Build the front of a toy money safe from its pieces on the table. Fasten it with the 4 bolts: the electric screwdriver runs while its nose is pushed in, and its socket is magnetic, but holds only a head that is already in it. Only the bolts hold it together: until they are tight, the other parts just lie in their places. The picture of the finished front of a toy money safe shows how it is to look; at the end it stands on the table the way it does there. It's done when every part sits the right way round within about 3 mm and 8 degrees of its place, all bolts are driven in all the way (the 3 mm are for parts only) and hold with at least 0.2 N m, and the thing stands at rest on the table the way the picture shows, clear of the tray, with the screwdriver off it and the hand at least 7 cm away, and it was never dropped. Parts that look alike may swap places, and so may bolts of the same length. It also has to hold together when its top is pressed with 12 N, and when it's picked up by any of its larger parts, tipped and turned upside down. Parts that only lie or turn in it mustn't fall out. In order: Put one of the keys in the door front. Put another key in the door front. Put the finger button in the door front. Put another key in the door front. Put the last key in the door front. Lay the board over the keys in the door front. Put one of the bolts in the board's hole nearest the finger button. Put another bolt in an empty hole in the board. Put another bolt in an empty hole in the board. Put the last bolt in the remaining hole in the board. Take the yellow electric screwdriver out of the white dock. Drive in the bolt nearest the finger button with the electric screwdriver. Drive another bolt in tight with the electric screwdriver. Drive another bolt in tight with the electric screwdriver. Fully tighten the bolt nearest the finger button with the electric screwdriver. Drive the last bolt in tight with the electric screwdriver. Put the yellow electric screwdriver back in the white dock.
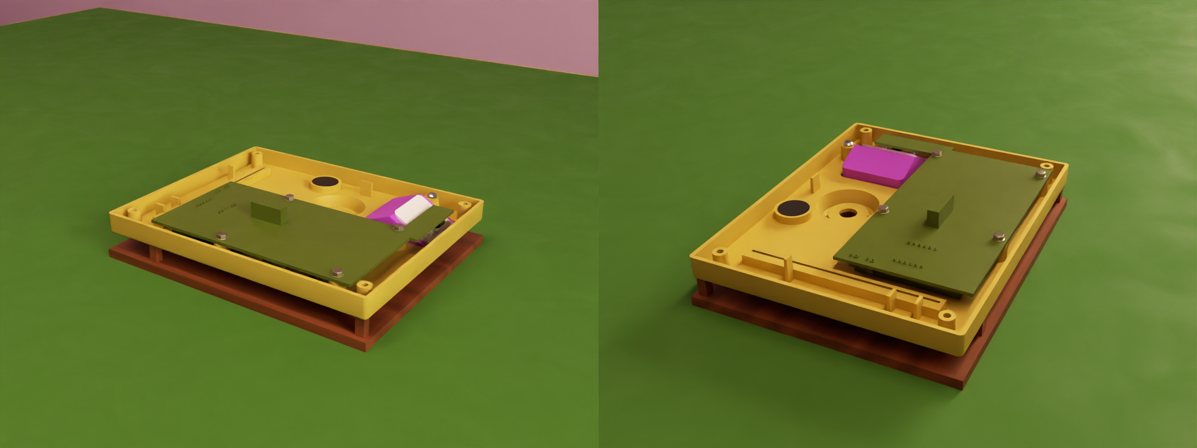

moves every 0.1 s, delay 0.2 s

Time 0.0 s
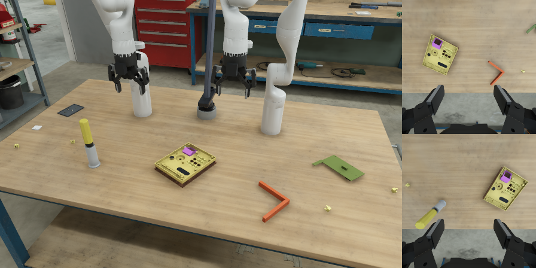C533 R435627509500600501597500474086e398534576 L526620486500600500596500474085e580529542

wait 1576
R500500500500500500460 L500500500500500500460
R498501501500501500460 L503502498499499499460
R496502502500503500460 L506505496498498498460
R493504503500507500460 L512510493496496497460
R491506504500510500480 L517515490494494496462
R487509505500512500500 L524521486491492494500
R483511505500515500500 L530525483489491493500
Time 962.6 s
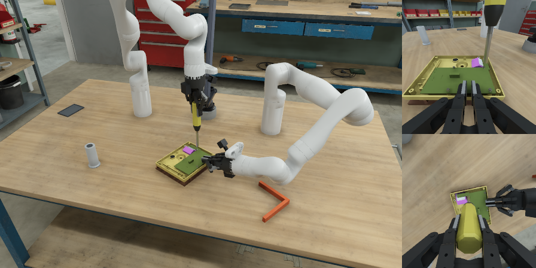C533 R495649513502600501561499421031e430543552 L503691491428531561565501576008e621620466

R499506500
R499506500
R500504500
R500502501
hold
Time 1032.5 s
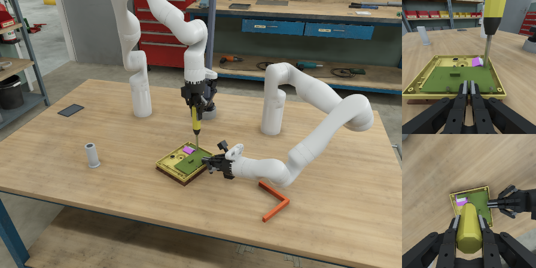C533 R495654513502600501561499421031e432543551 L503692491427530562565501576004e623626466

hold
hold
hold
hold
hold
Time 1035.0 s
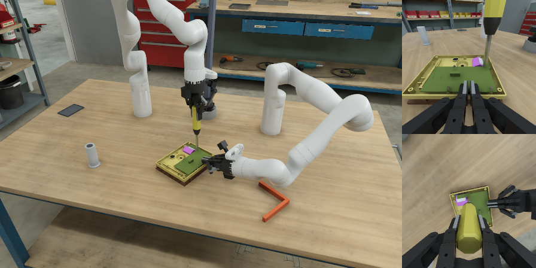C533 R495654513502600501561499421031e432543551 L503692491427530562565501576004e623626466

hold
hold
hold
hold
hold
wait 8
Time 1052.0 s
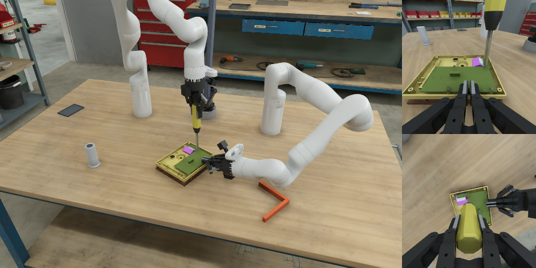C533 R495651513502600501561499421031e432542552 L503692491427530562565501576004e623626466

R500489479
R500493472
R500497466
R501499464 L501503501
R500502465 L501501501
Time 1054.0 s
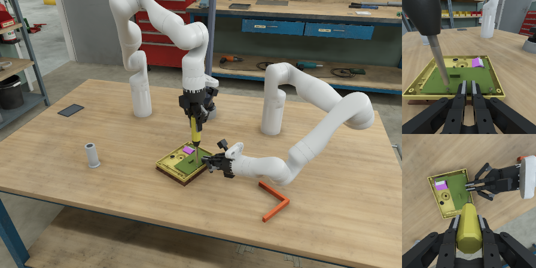C533 R495649486502600501561499421031e436554537 L503691491427531561565500576008e623624467

Re503498503 Le506511502
hold
hold
hold
hold
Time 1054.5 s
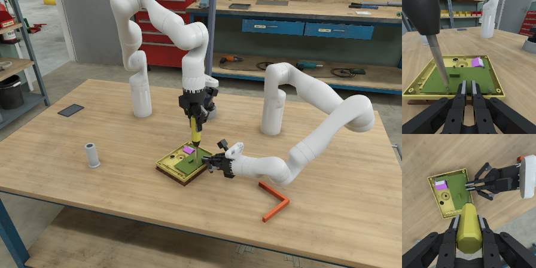C533 R495649486502600501561499421031e436553538 L503692491427531561565500576008e624627467

hold
hold
hold
hold
hold
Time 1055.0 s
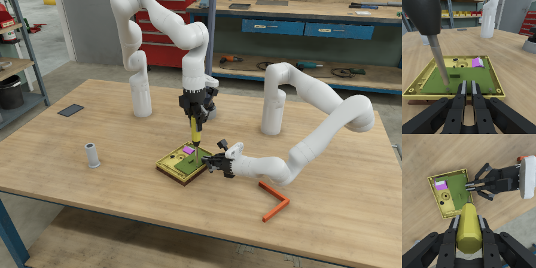C533 R495649486502600501561499421031e436553538 L503691491427531561565501576008e624627467

hold
hold
hold
hold
hold
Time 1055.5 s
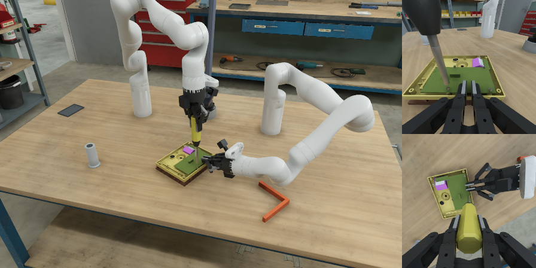C533 R495649486502600501561499421031e436553538 L503691491427531561565500576008e624627467

hold
hold
hold
hold
hold
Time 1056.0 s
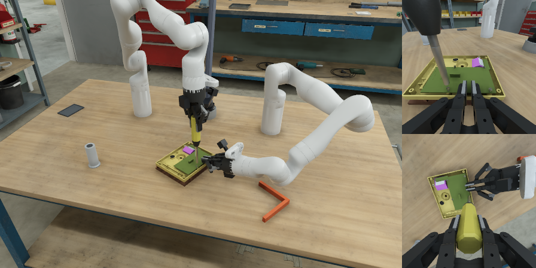C533 R495649486502600501561499421031e436553538 L503691491427531561565500576008e624627467

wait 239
R499500500
R499503500
R498505500
R499506500
R499506500
R500505500
R500503500
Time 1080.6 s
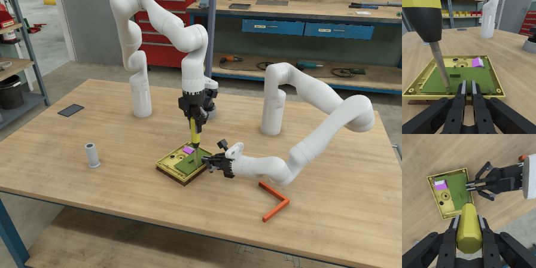C533 R494651486502600501561499421031e436554537 L503691491427531561565501576008e624627467

hold
R500500500
hold
R501499500
hold
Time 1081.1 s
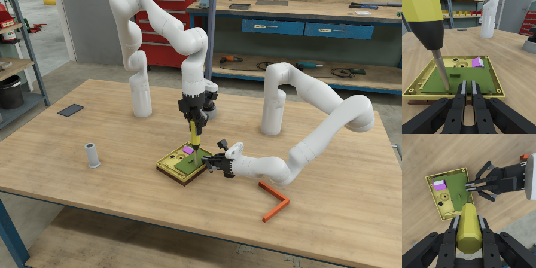C533 R494653486502600501561499421031e436554537 L503691491427531561565501576008e624627467

R502499500
hold
R502499500
hold
hold
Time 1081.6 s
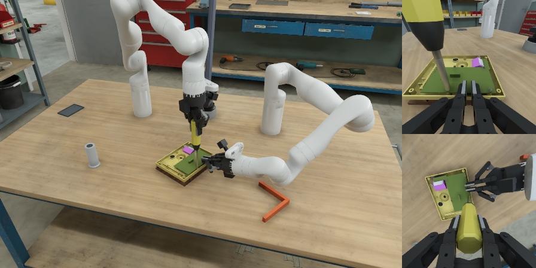C533 R495653486502600501561499421031e437554537 L503691491427531561565501576008e624627467

hold
hold
hold
hold
hold
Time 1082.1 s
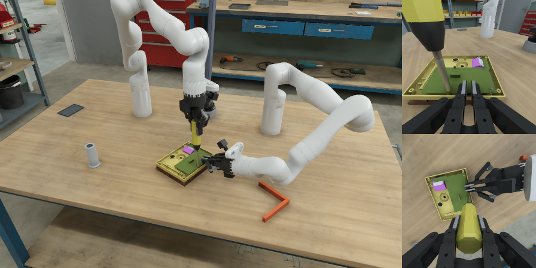C533 R495653486502600501561499421031e437554537 L503691491427531561565501576008e624627467

hold
hold
hold
hold
hold
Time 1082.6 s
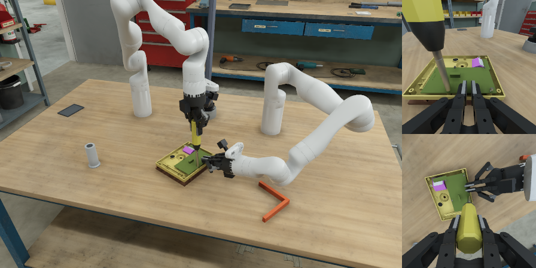C533 R495653486502600501561499421031e437554537 L503691491427531561565501576008e624627467

hold
hold
hold
hold
hold
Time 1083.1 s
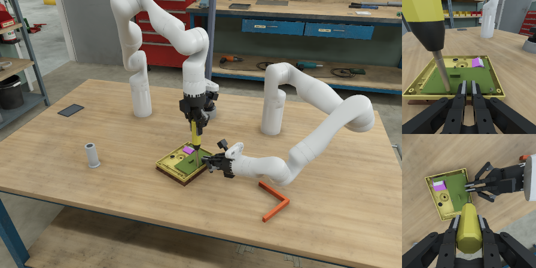C533 R495653486502600501561499421031e437554537 L503691491427531561565501576008e624627467

hold
hold
hold
hold
hold
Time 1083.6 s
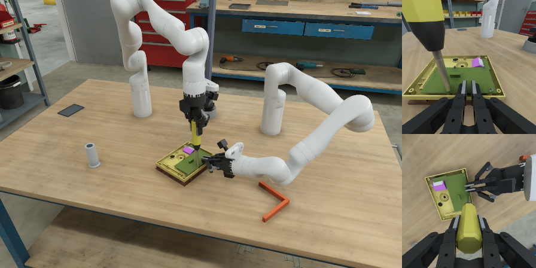C533 R495653486502600501561499421031e437554537 L503691491427531561565501576008e624627467

hold
hold
hold
hold
hold
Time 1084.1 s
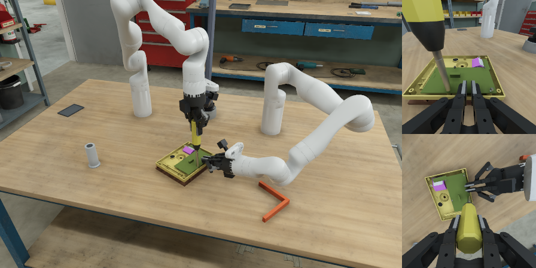C533 R495653486502600501561499421031e437554537 L503691491427531561565501576008e624627467

hold
hold
hold
hold
hold
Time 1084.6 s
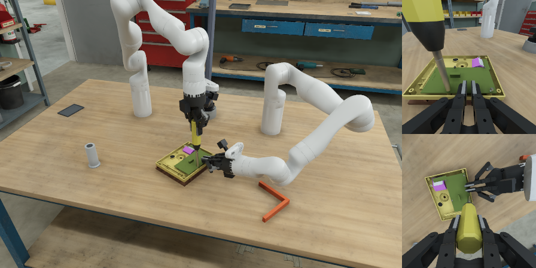C533 R495653486502600501561499421031e437554537 L503691491427531561565501576008e624627467

hold
hold
hold
hold
hold
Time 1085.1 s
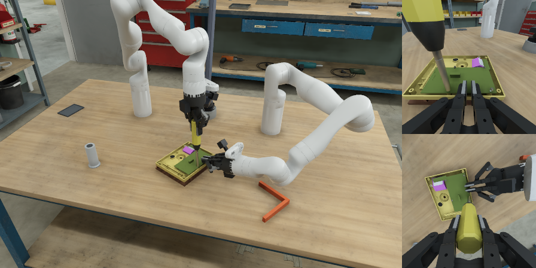C533 R495653486502600501561499421031e437554537 L503691491427531561565501576008e624627467

hold
hold
hold
hold
hold
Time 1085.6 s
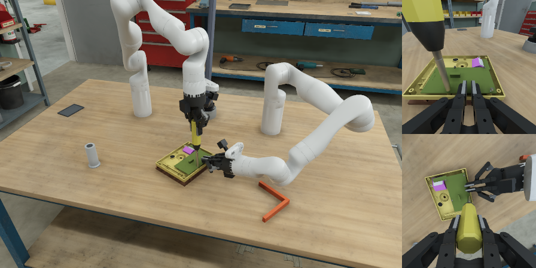C533 R495653486502600501561499421031e437554537 L503691491427531561565501576008e624627467

hold
hold
hold
hold
hold
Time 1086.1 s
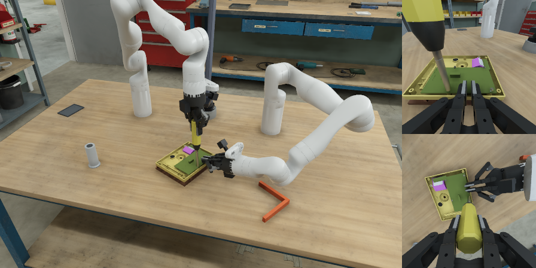C533 R495653486502600501561499421031e437554537 L503691491427531561565501576008e624627467

hold
hold
hold
hold
hold
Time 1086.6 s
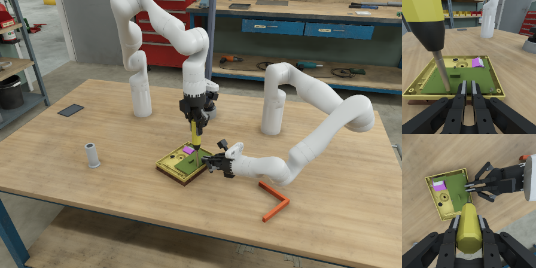C533 R495653486502600501561499421031e437554537 L503691491427531561565501576008e624627467

hold
hold
hold
hold
hold
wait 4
